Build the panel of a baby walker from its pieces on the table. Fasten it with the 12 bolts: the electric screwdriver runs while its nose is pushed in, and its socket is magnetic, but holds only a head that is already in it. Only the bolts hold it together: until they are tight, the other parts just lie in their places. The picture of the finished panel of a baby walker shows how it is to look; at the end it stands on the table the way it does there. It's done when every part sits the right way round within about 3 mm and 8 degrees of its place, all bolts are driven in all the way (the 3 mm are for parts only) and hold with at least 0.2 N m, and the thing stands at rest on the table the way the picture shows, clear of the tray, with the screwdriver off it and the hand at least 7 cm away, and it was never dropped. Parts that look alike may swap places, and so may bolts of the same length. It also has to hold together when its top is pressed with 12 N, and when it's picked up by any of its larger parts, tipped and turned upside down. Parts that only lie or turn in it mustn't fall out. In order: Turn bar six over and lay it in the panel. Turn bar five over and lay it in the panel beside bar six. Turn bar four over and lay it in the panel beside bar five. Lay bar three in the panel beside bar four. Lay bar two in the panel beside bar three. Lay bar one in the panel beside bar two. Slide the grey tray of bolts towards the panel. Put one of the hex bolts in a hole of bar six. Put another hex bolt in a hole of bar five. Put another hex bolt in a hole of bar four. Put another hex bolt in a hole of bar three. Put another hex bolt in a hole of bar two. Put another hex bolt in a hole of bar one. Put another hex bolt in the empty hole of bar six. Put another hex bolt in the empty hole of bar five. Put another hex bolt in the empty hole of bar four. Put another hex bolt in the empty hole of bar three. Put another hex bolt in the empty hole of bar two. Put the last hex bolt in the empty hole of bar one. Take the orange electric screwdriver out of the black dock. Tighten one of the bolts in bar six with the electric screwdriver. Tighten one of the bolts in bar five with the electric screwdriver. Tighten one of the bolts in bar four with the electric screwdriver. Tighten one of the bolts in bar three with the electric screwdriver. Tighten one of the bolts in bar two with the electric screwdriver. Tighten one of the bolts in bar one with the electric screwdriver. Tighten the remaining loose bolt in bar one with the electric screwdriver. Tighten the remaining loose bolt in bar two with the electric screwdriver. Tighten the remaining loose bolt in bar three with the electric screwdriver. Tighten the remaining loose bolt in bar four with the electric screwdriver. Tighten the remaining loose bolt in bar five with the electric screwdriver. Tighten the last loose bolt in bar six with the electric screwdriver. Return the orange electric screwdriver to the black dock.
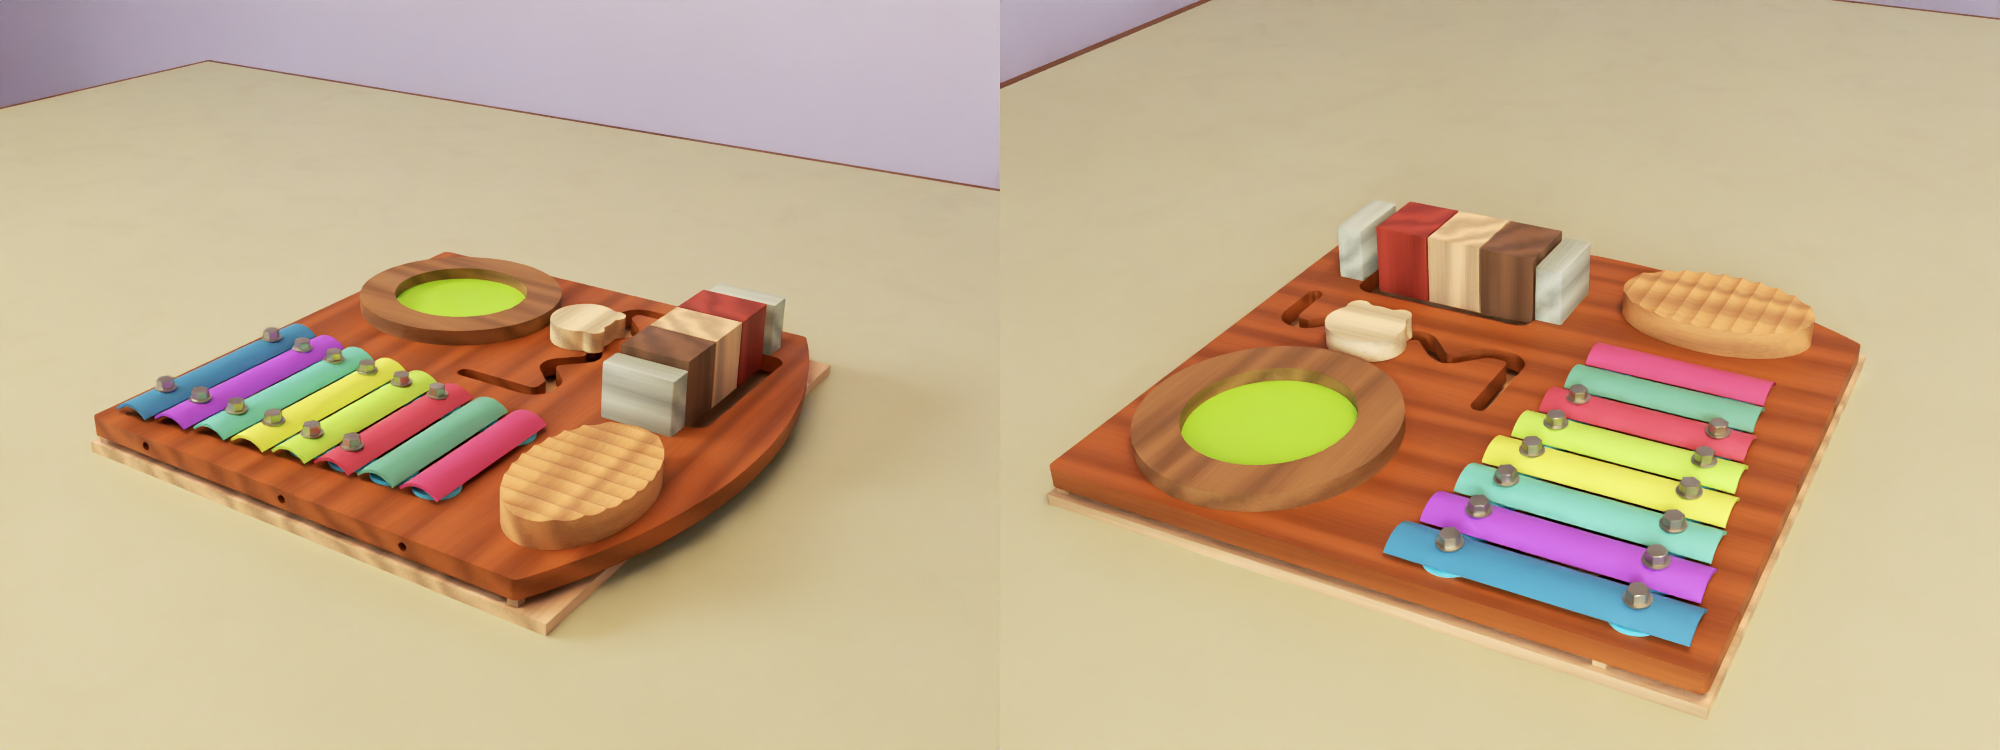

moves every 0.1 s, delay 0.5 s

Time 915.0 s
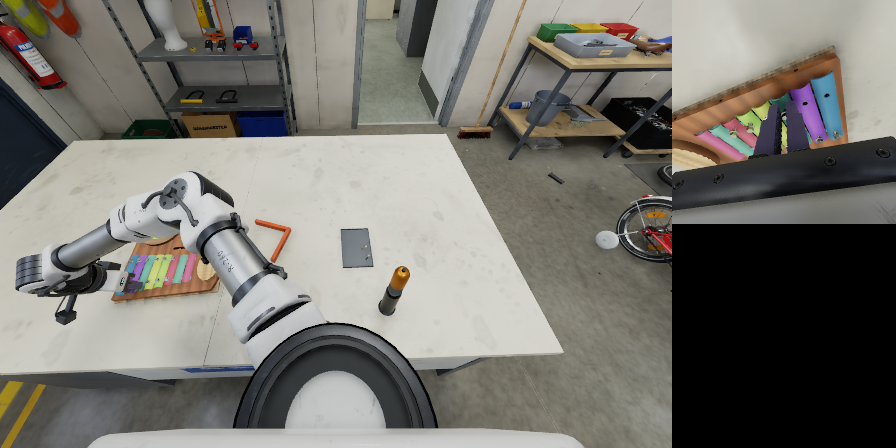C552 R358665327501595532400500506008e440577322 E500552

R500489500
R503482501499500500500
R507478502498501500500
R521481505496503502500
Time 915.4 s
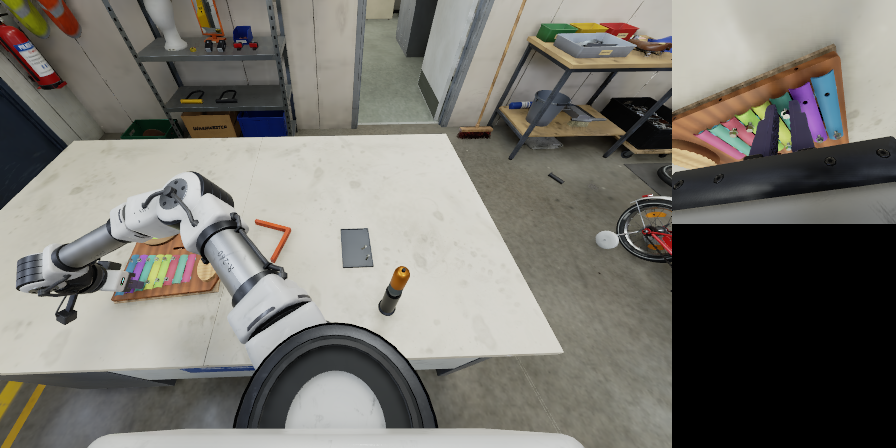C552 R358665328501595532400500506014e440577322 E500552

R537488508494506504500
R549493511492507505500
R551495511491507505500
R551496510491508505500
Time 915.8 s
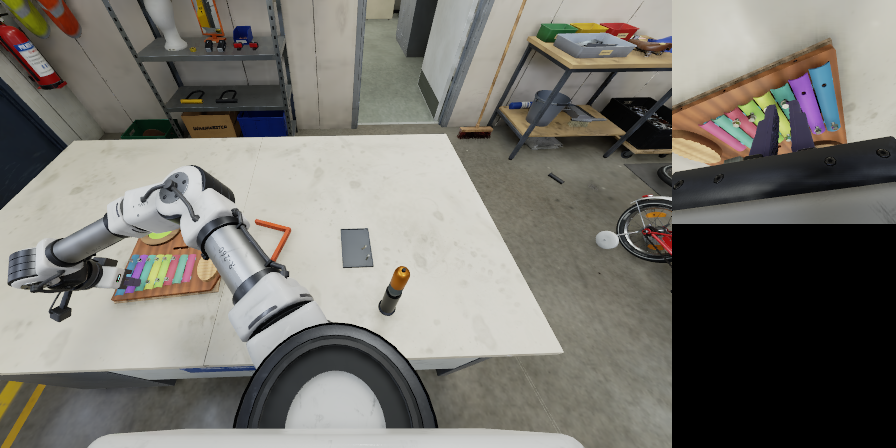C552 R359658328501595531400500506014e442573324 E500552

R550497510491508505500
R551497512491508505500
R553499513491507505500
R553499514491507505500
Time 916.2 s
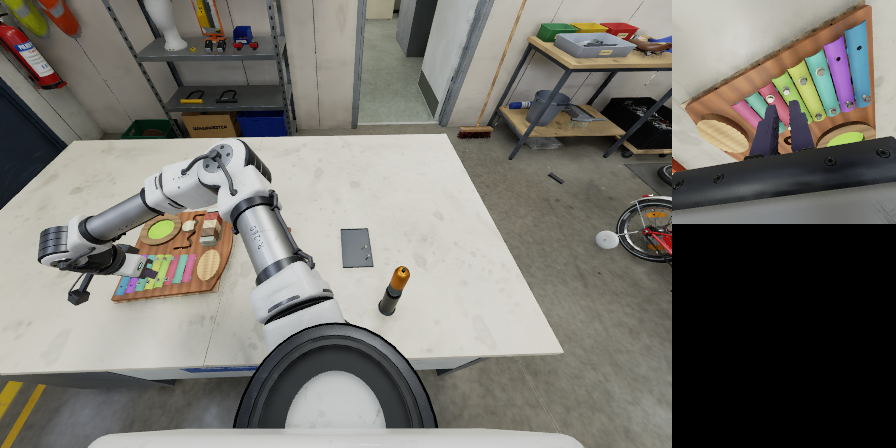C552 R377654332497598521401494515014e462568335 E500552

R552499514491507505500
R551499514491507505500
R551500513491508505500
R550500511491508505500
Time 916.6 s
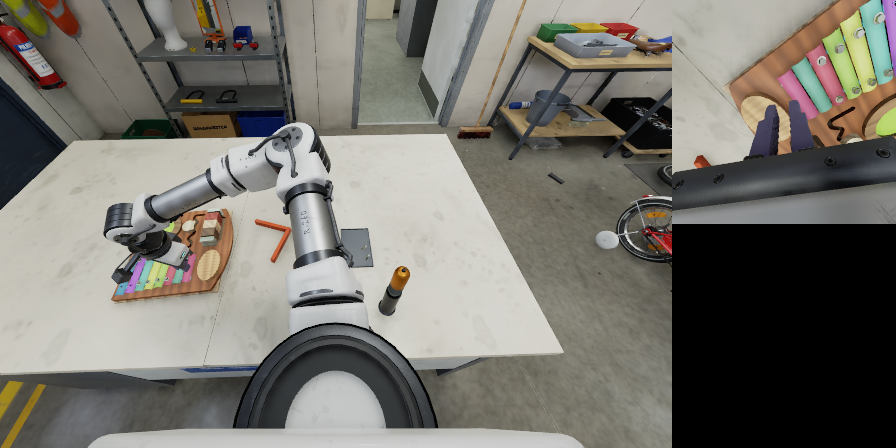C552 R401653337490599508405488528014e488566341 E500552

R550500509491507505500
R550501510491507505500
R549501513491507505500
R549501513491507505500
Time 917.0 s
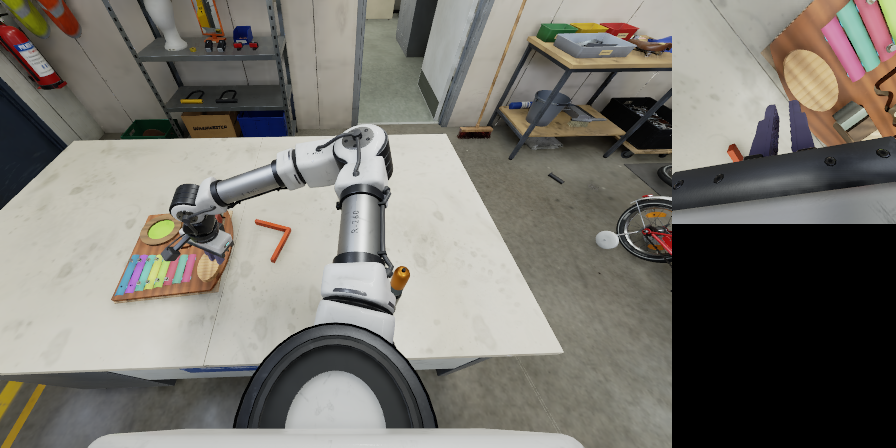C552 R420653342484599498409486539014e516568340 E500552

R549499512491507505500
R549500512491508505500
R548501512491508505500
R550503512492507505500
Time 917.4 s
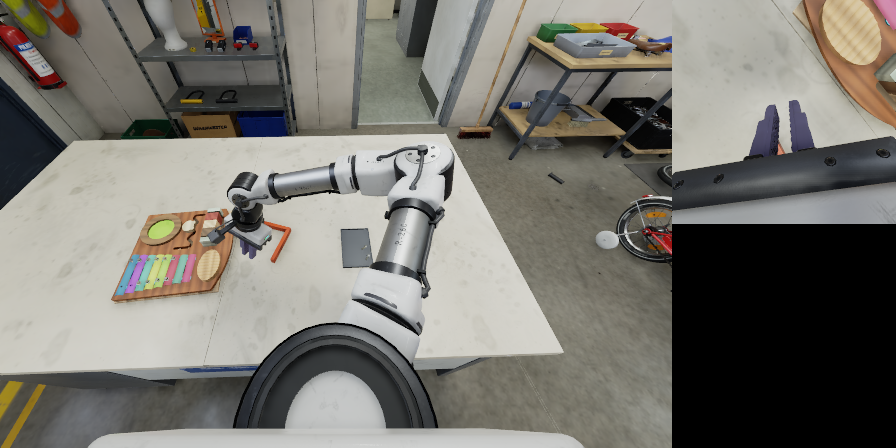C552 R441653346475596488415484550014e539572331 E500552

R552503512492507505500
R551502512491507505500
R548502513491507505500
R549503514491507504500
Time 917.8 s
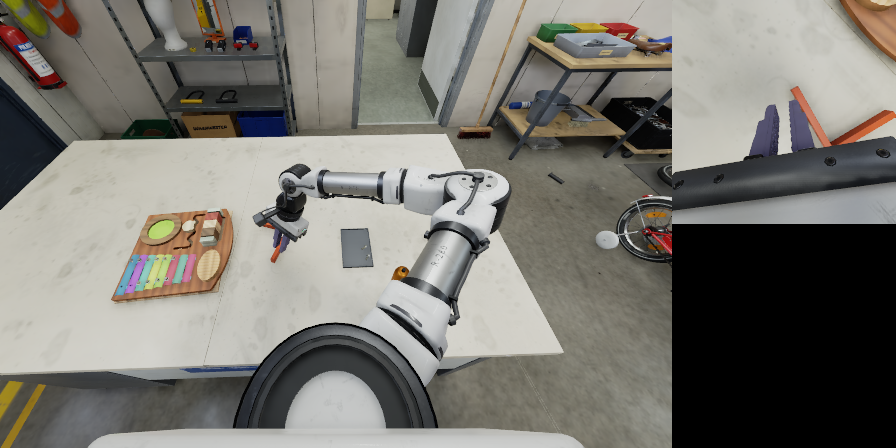C552 R461653351466592479422485561014e557577319 E500552

R551503515491507504500
R551504514492507505500
R551505513492507505500
R550506512491507505500
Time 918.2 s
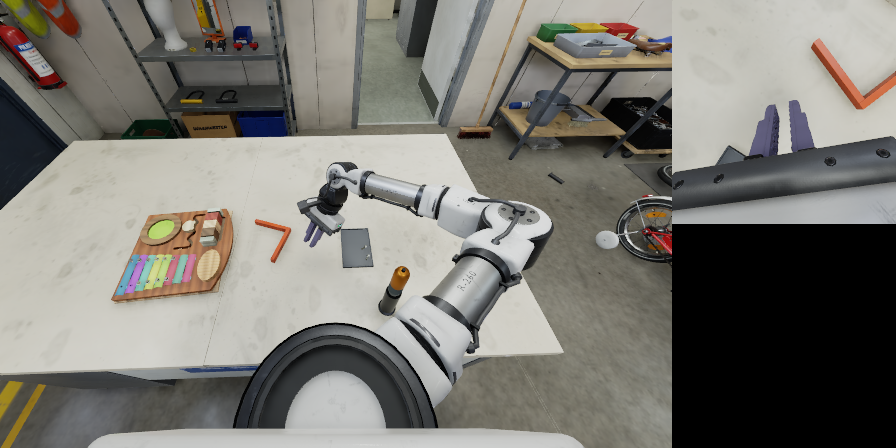C552 R482654356456586472430487570014e567583308 E500552

R549506513491507505500
R549506514492507505500
R548506514492507505500
R537510510493506504500
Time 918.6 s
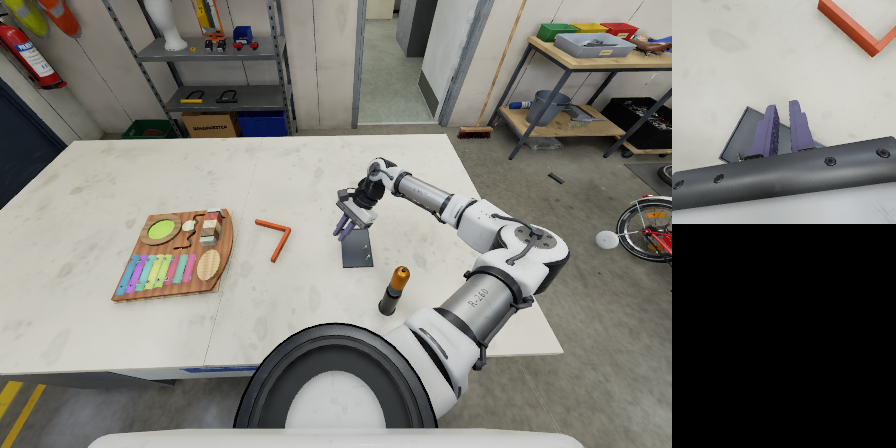C552 R504655362447578467439492578014e571588302 E500552

R523516504495504502500
R508517499497502501500
R499515497
R496509498
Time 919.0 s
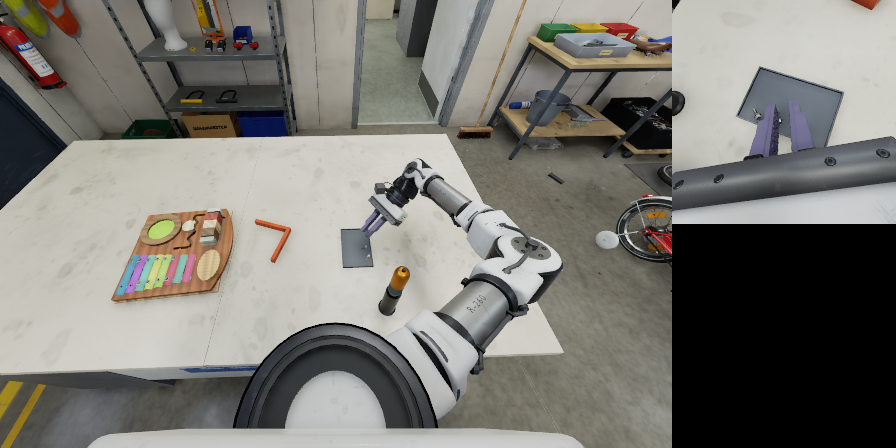C552 R525658367437569464448497585014e570593302 E500552

hold
hold
hold
hold
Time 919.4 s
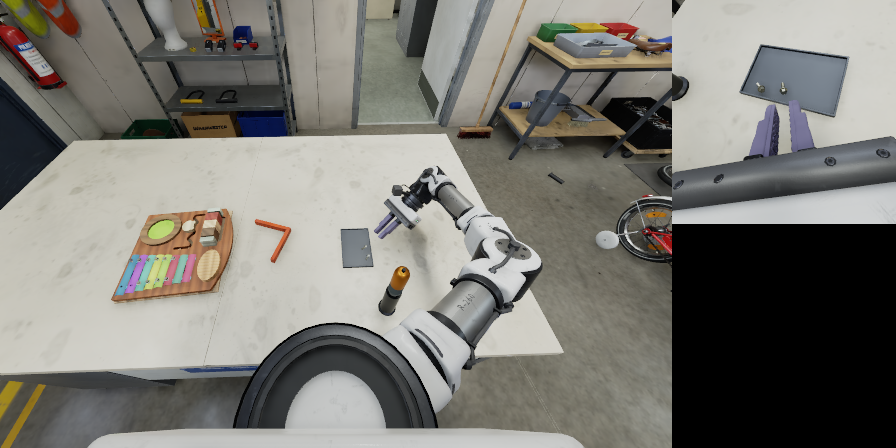C552 R530664368434565463451500587014e568597304 E500552

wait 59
R500501499
R495503497
R490506494
R485508492
R484510491e504501494
R487509492
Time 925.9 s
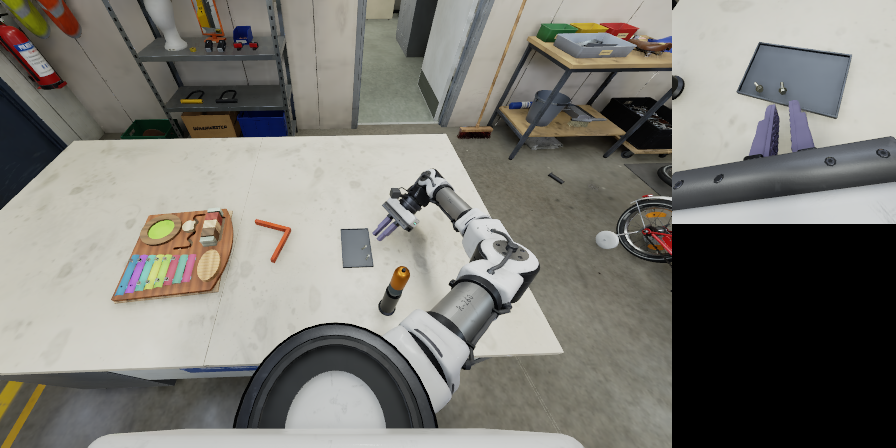C552 R530665367434566463451500587014e568598303 E500552

R492506495
R496504498
R498503499
R499501500
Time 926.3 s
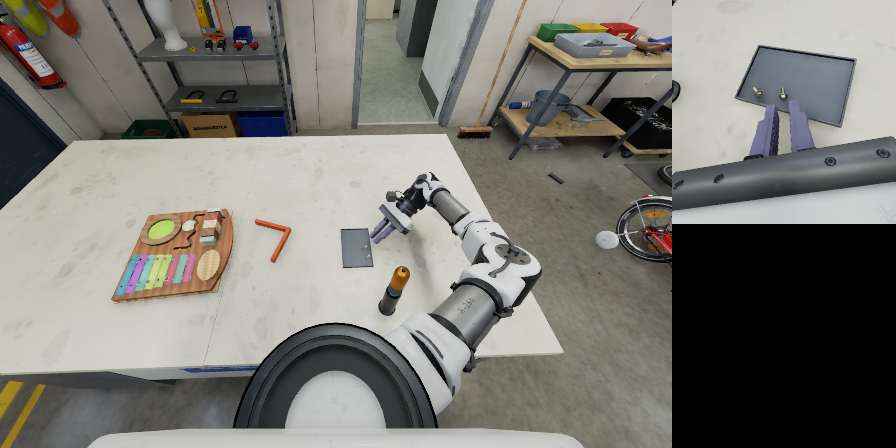C552 R525667365434566463451500587014e569599301 E500552

R499500500
R499500500500500500497
hold
hold
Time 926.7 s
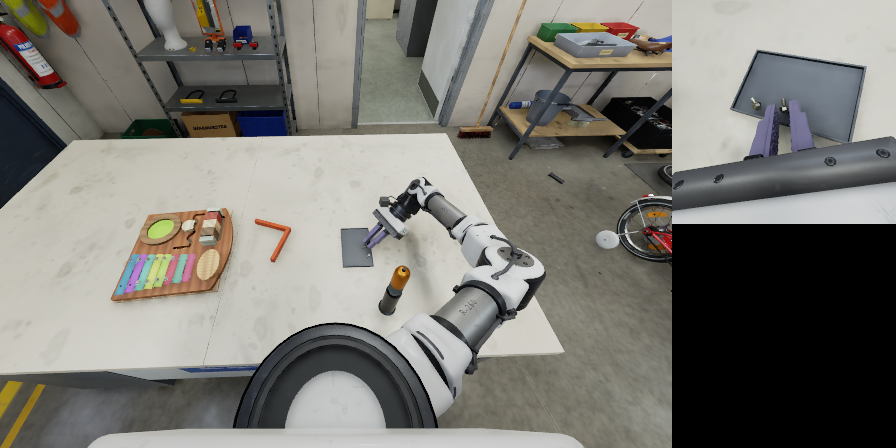C552 R522669363434566463451500587014e569599301 E500552

R498500499
hold
R498500499
R499499499
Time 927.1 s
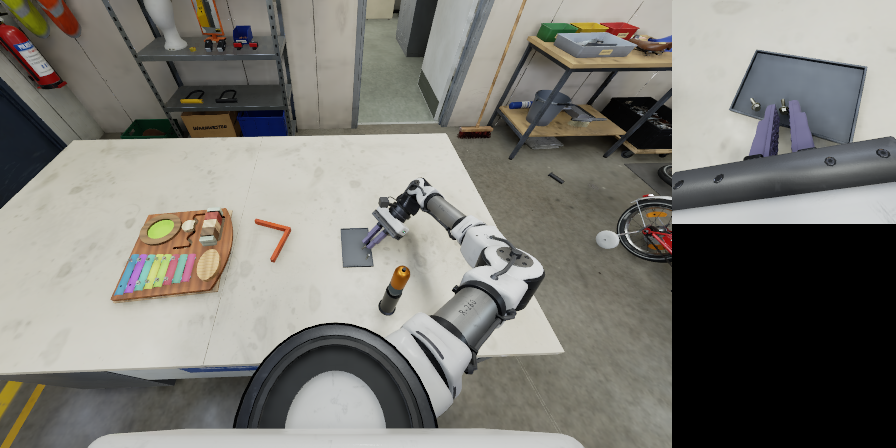C552 R522669363434566463451500587014e569599301 E500552

hold
R500500500
R500500500500500500497
hold
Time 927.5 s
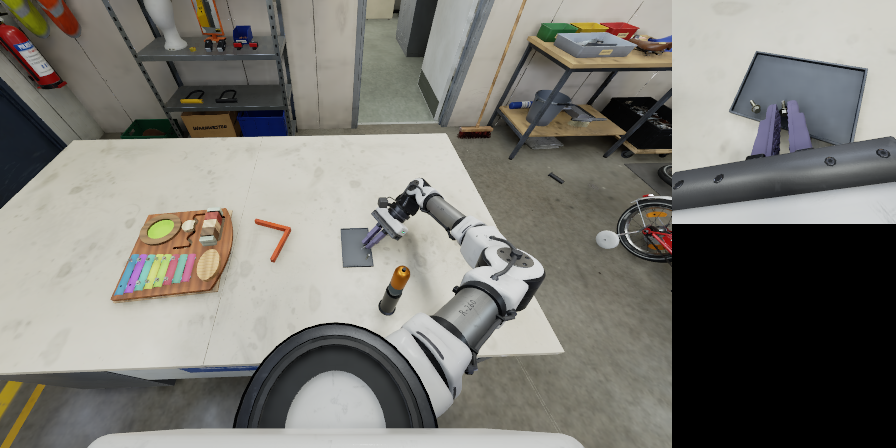C552 R521669363434566463451500587011e569599301 E500552

R500500500500500500504
hold
hold
hold
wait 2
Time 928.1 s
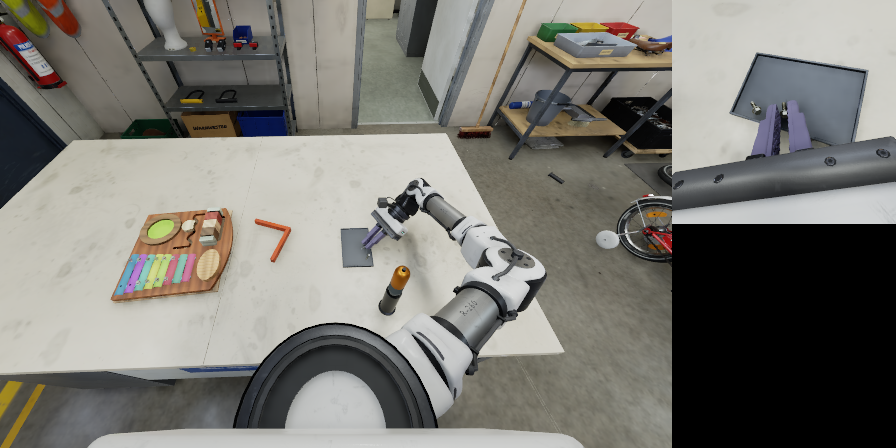C552 R521669362434566463451500587011e570599300 E500552

hold
hold
hold
hold
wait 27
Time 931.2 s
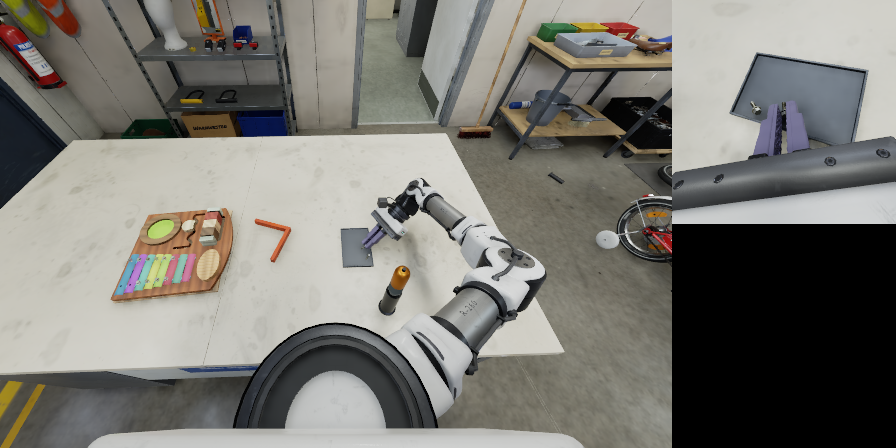C552 R521669362434566463451500587008e570599300 E500552

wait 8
R500494500
R499487499
R496479499501500499500
R492475499502499499500
R478480495504497498500
R462490489507494496500
R452496487510493494500
R450497488510493494500
R450497488510493494500
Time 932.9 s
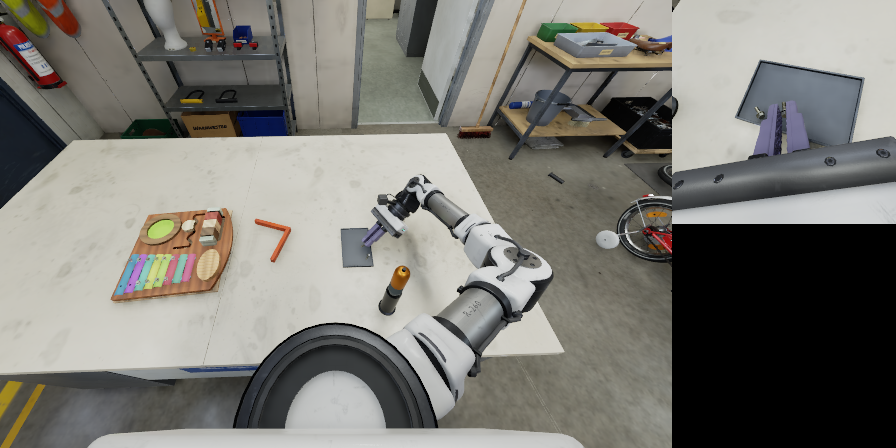C552 R520663362435567464451500587008e572595299 E500552

R449498486510492494500
R449499486511492494500
R448499486511493494500
R448498487510493494500e480482527
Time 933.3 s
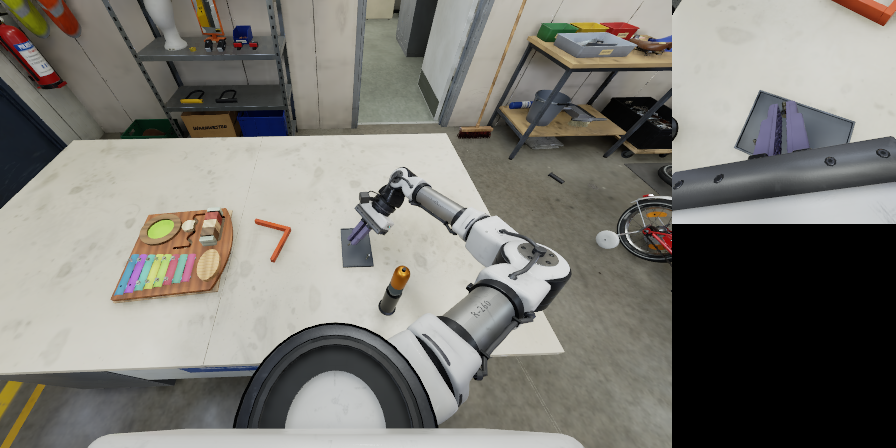C552 R504659358443575466444494582008e573590299 E500552

R449498488510493494500
R448499488510493494500
R448500488510493494500
R448499489511492494500
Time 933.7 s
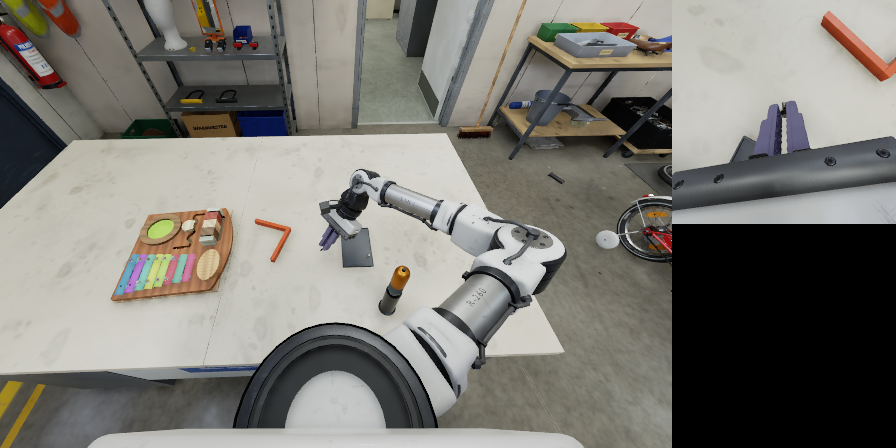C552 R482658353454584473434488574008e568585306 E500552

R448498490511492494500
R448497489510493494500
R448497489510493494500
R447498489511493494500
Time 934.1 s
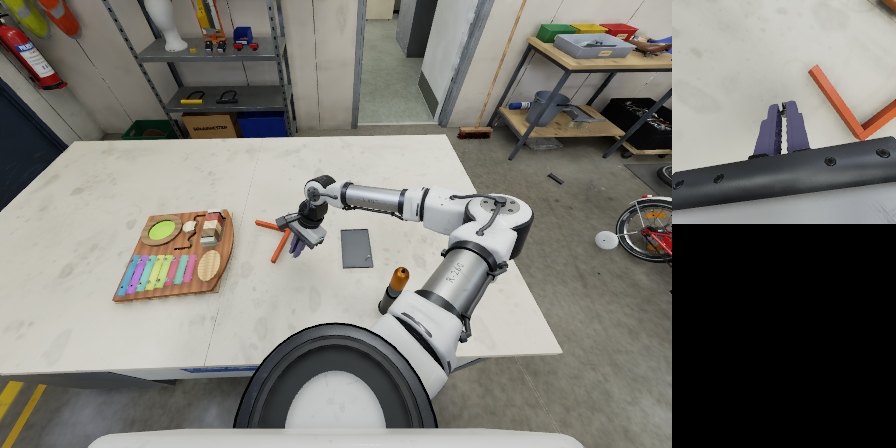C552 R460659348464591481425484565008e556579320 E500552

R447499490511493494500
R449500489510493494500
R450501488510492494500
R449499487511492494500
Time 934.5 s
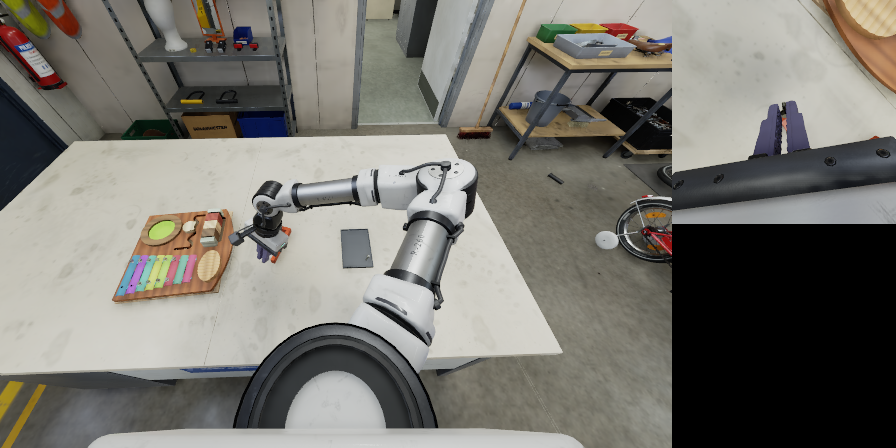C552 R439658343475596492417483554008e535573334 E500552

R447496488511493494500
R447496490511493494500
R448497492510493494500
R449498493510492494500
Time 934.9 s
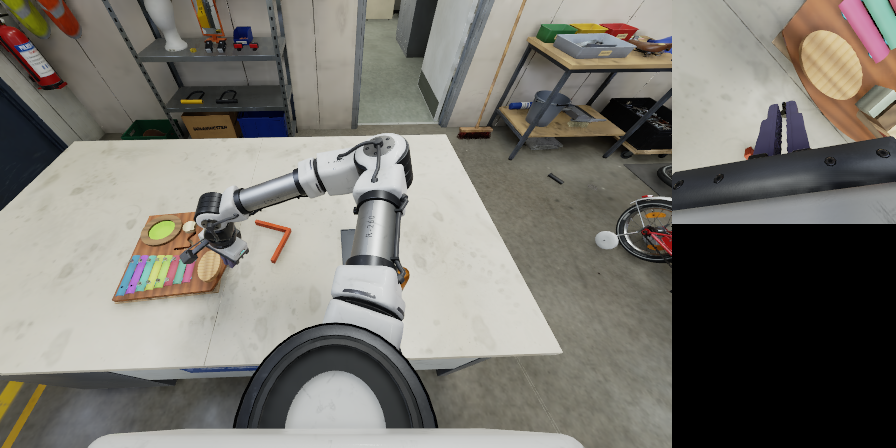C552 R417658339484599504411484542008e508570341 E500552

R448498492510492494500
R448497491511492494500
R447496490511493494500
R448495489511493494500
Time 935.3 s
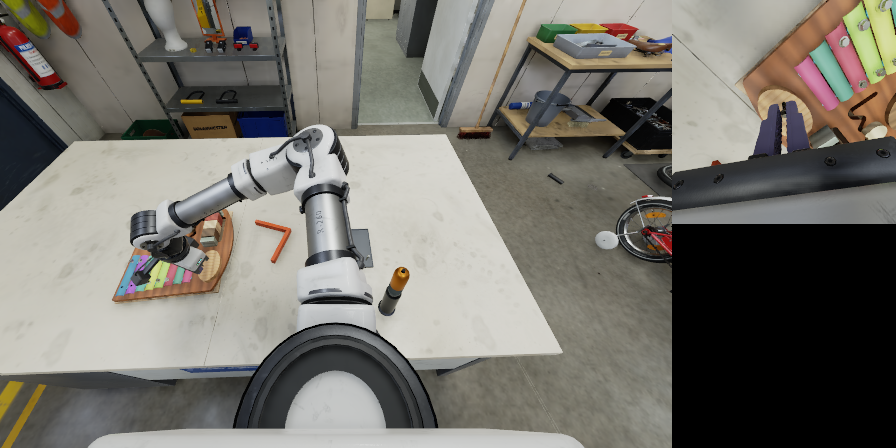C552 R395657334492598518405487530008e479568340 E500552

R450496488510493494500
R459503490509493495500
R470511494507495496500
R484516498
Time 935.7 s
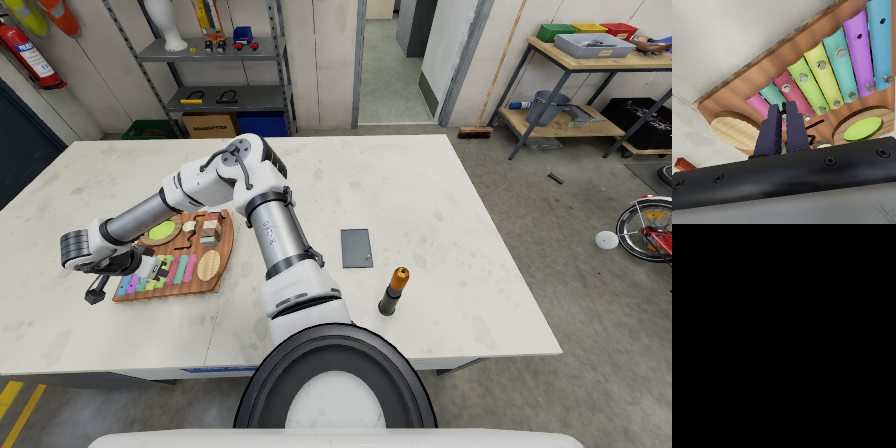C552 R373656331498595532402492517008e453569331 E500552

R494516499501499500500
R499510500
hold
hold
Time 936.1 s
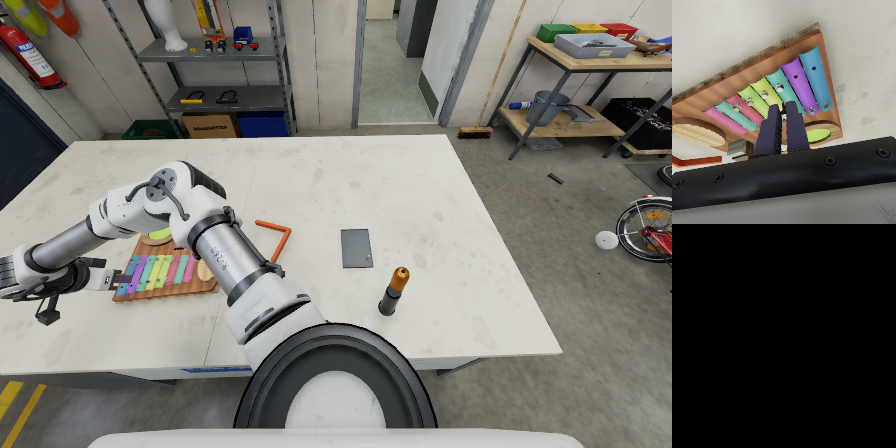C552 R354656327502590544400499507008e434573317 E500552

hold
hold
hold
hold
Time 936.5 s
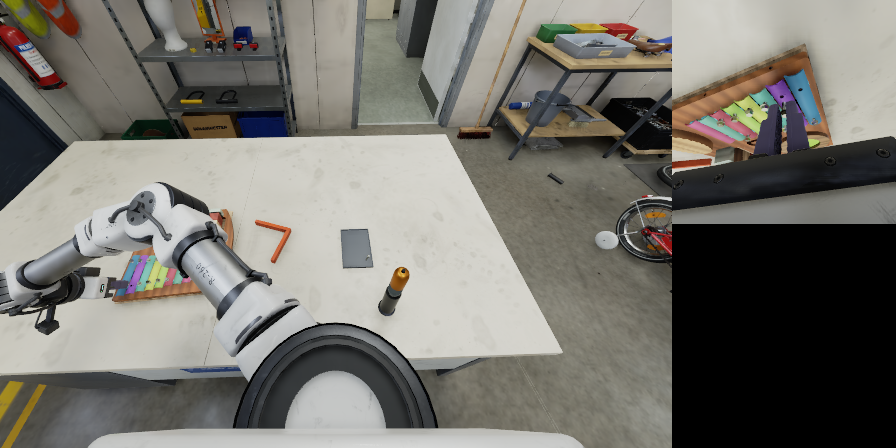C552 R351661326503589546400500506008e432576315 E500552

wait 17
R500501500
R501502501
R502504501
R501505501
R500506501
R500505500
hold
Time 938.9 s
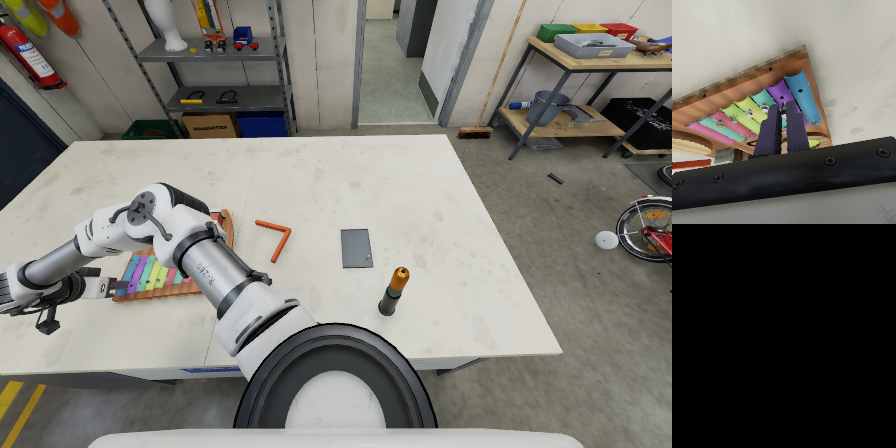C552 R351661327503589546400500506008e432576315 E500552

R500502499
R500503500
hold
R501501500
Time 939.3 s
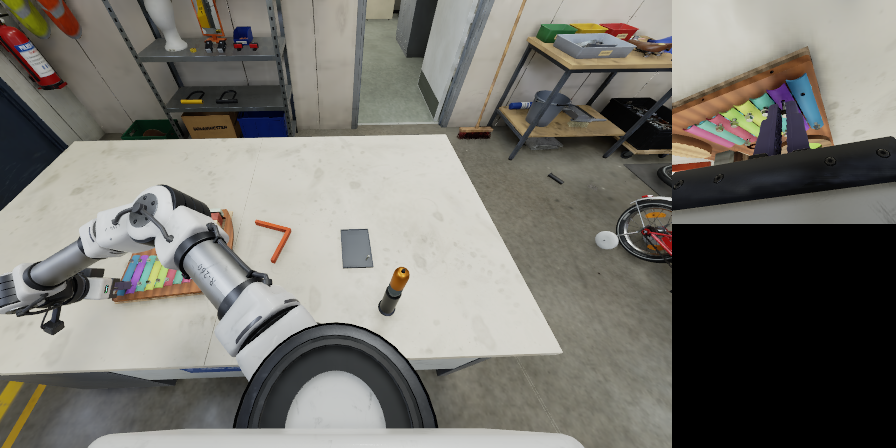C552 R351663327503589546400500506008e432577315 E500552

R500501500
R500502501
R500503500
R500503500
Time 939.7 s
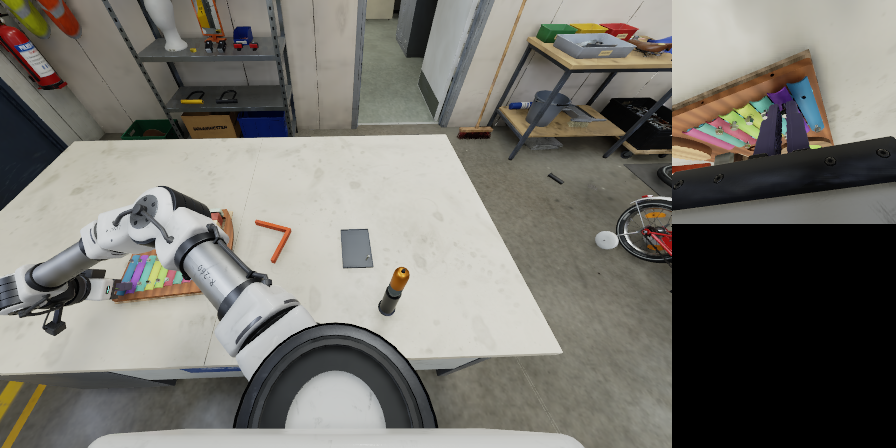C552 R352664327503589546400500506008e432578315 E500552

R500502500
R500501500
R500502500
hold
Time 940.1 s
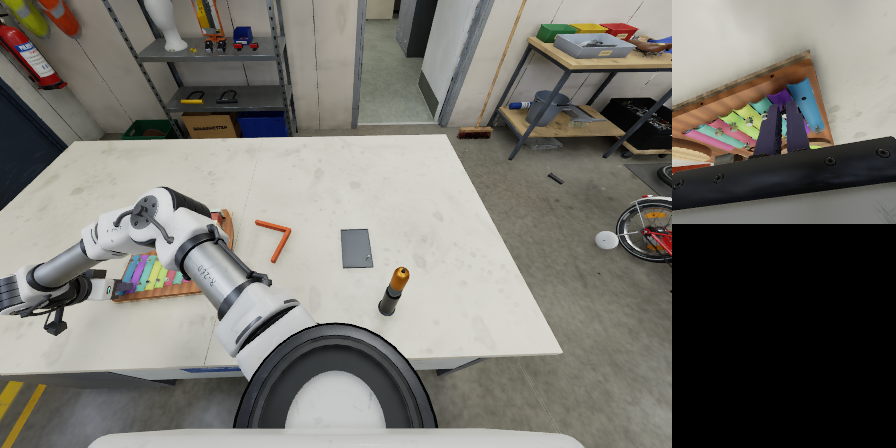C552 R352665327503589546400500506008e432578315 E500552

R500503500
hold
R500500500
hold
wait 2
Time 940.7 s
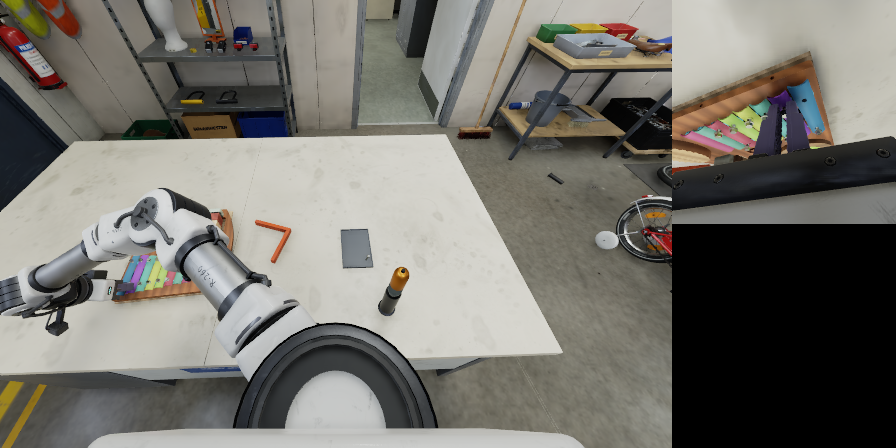C552 R351665327502589546400500506008e432578315 E500552

hold
hold
hold
hold
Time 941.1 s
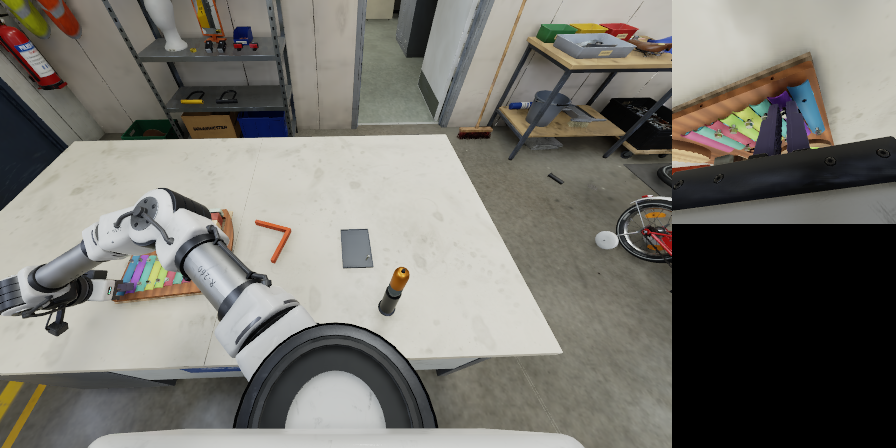C552 R352665327503589546400500506008e432578315 E500552

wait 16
R500500499
hold
hold
hold
hold
R500501500
hold
R500501500
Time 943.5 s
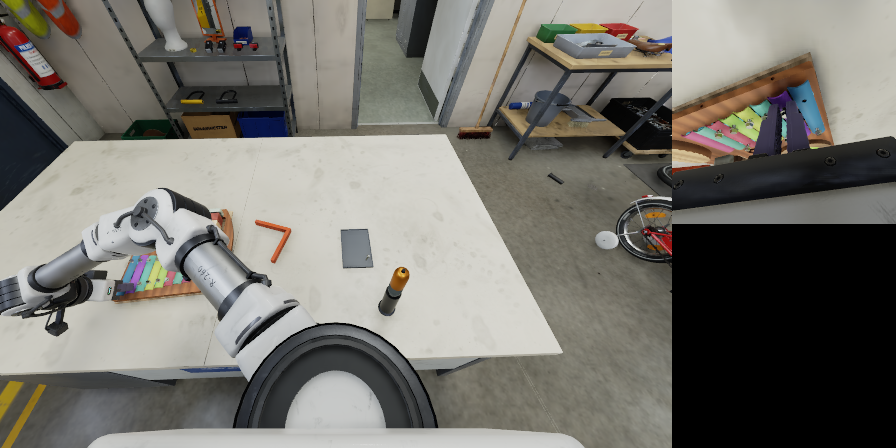C552 R352665327503589546400500506008e432578315 E500552

R500501500
hold
hold
hold
hold
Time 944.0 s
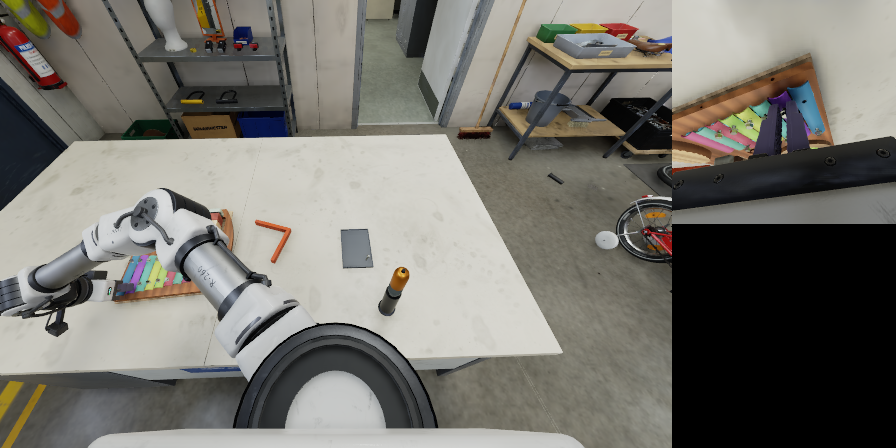C552 R351665327502589546400500506008e432578315 E500552

hold
hold
hold
hold
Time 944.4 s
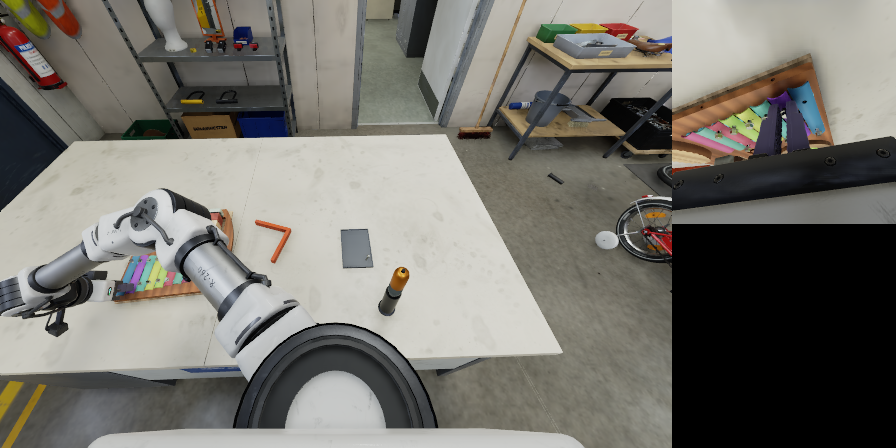C552 R351666327503589546400500506008e432579315 E500552

hold
hold
hold
hold
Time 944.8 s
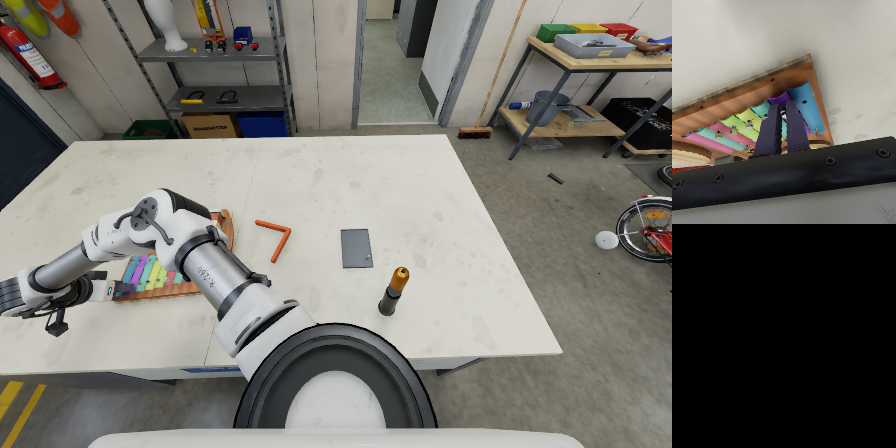C552 R351666327502589546400500506008e432579315 E500552

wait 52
R500500500
R500500500500500500515
R500500500500500500506
hold
hold
hold
hold
R500497500
R499492499
R501486500
R505480500499500500500
R515478503497501501500
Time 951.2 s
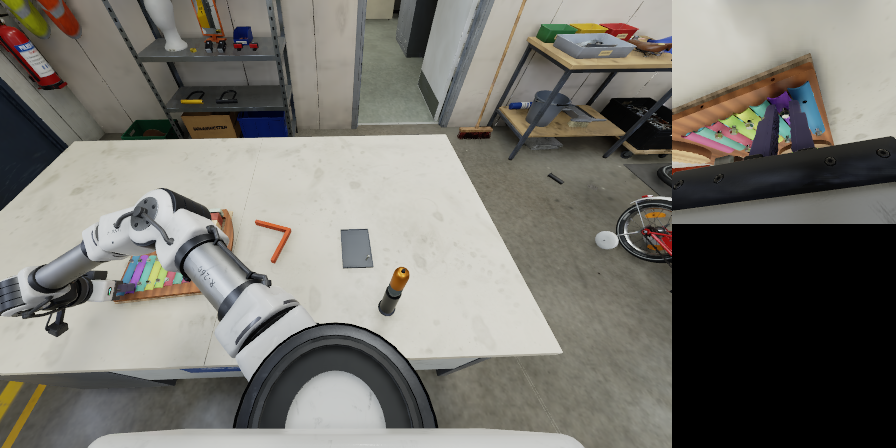C552 R351666327502589546400500506014e432578315 E500552

R531485507494502502500
R545493510491503503500
R550497512489504503500
R551496514489504503500
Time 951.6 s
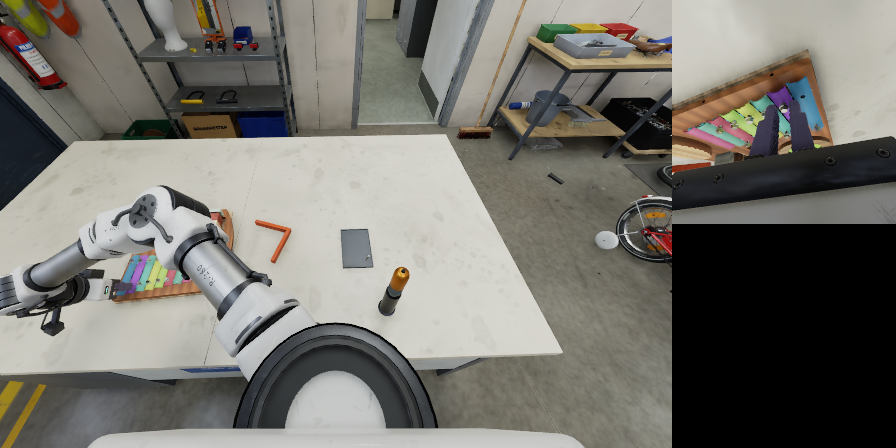C552 R352662326503589546400500506014e433575316 E500552

R552496513489504503500
R553496513489504503500
R553497512489504503500
R553498512489504503500
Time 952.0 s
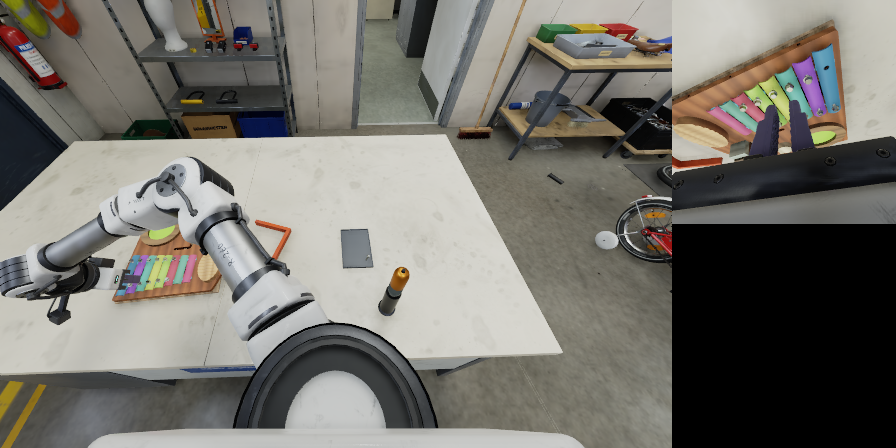C552 R368656330500594535401496510014e450569329 E500552

R554497510489504503500
R553497510489504503500
R553499511489504503500
R552501512489503503500
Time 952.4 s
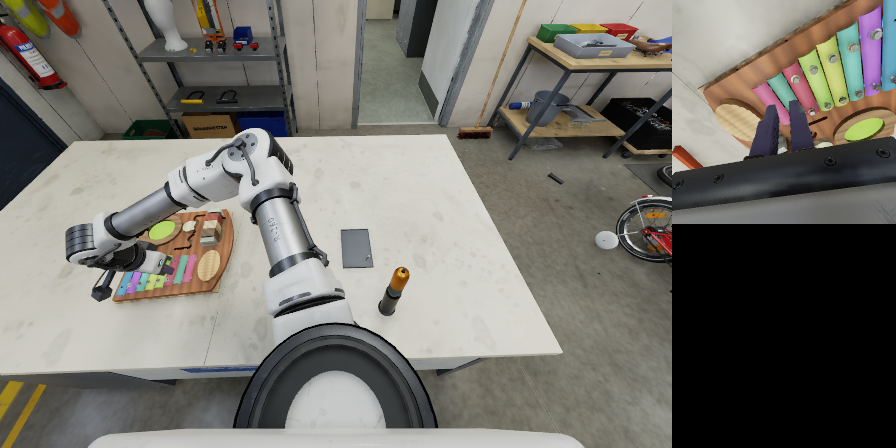C552 R387654335497597523401494515014e475566339 E500552

R551502511489503503500
R551501511489504503500
R552500512489504503500
R552500512489504503500
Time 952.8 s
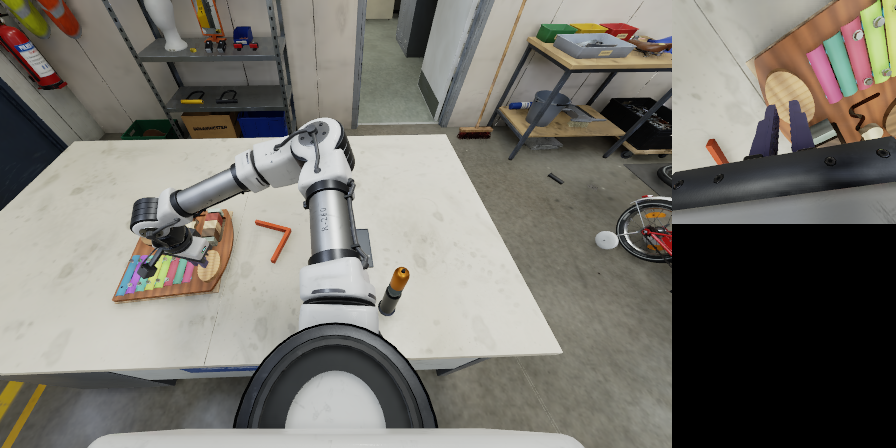C552 R413653340493600506403492523014e502565341 E500552

R551502511489504503500
R550502510489504503500
R551501509489503503500
R552500509489503503500
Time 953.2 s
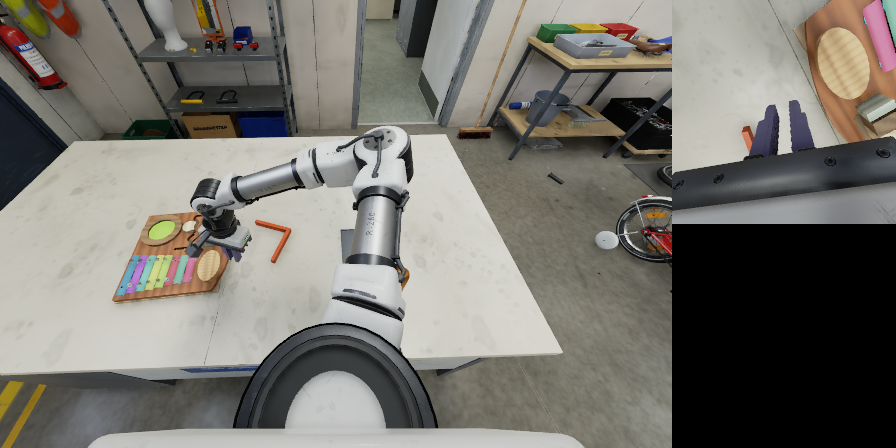C552 R431653344488599493404491528014e527568337 E500552

R553500511489504503500
R552501512489504503500
R551502513490503503500
R551504513490503503500
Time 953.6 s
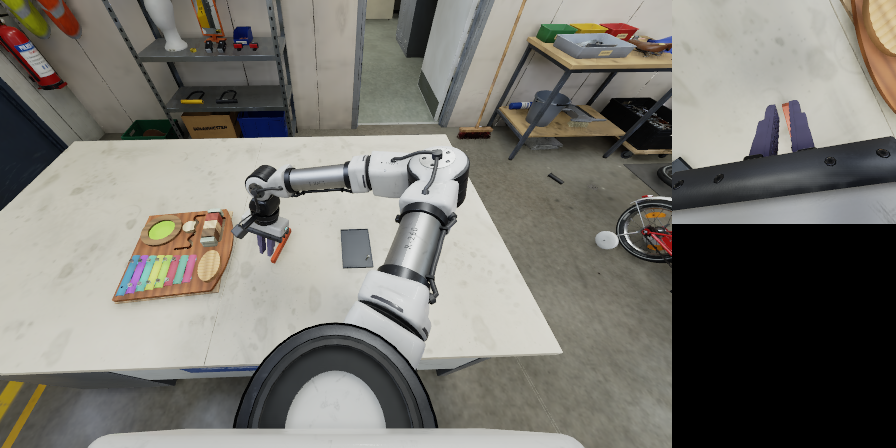C552 R453654348483596478407491535014e546573328 E500552

R551504513489504503500
R551504513489504503500
R549505513490503503500
R549505513490503503500
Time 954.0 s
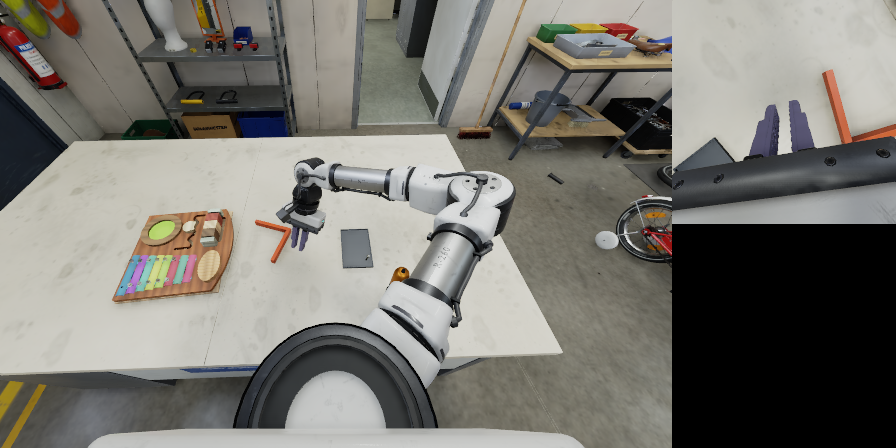C552 R475654352476590464409492541014e558577318 E500552

R550506512489503503500
R551506512489504503500
R552507510490504503500
R546508507491503502500
